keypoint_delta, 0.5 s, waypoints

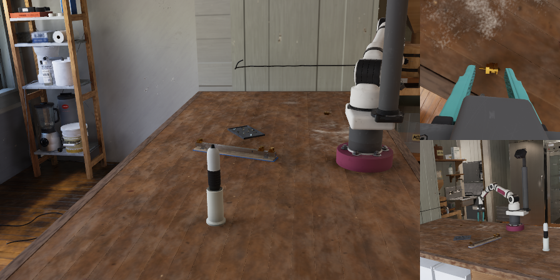R 655 483 1723, -34 94 -8, -22 0 98, 44. Camera 516, -1 31 95, 100 4 0

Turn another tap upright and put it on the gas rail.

R500516499502499492498499511
